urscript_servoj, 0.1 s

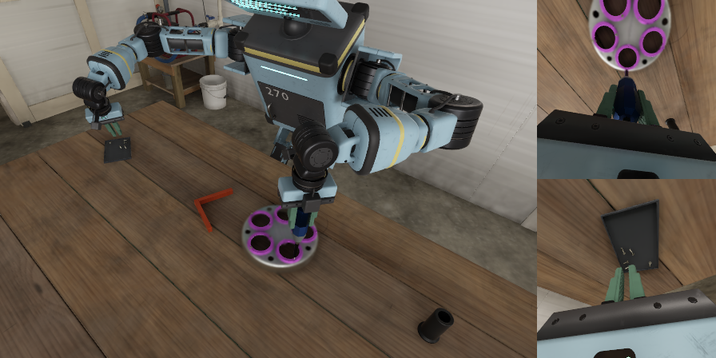R joints 122 63 -109 79 -91 92 -39, 483 -528 82, -25 -17 -95, 80 -60 -11, 10. L joints 134 49 -103 93 -80 88 -92, 548 295 200, 0 0 -100, -71 71 0, 33. Torso joints 385. Base. Camera 962 460 713, -63 -39 -67, -56 83 4
servoj([2.1290, 1.1071, -1.8953, 1.3703, -1.5898, 1.6067, -0.6877]) # right
rq_move(231) # right
servoj([2.3336, 0.8489, -1.7942, 1.6217, -1.4009, 1.5365, -1.6071]) # left
rq_move(178) # left
set_torso([0.385])
set_base([0.000, 0.000, 0.0000])

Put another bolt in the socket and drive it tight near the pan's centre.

servoj([2.1043, 1.0891, -1.9201, 1.2687, -1.6823, 1.5998, -0.7068]) # right
servoj([2.3361, 0.8489, -1.7927, 1.6222, -1.3994, 1.5393, -1.6066]) # left
rq_move(255) # left
